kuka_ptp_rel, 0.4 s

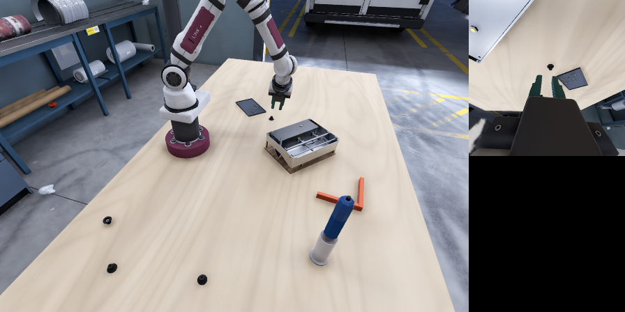R joints -17 29 119 38 47 50, 307 219 107, -9 49 -87, -100 -8 6, 20. Camera 400 -648 591, -23 71 -66, 95 30 0

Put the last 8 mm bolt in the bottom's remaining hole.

PTP_REL {A1 -20.13, A2 0.74, A3 -4.77, A4 -22.77, A5 -5.92, A6 35.00}
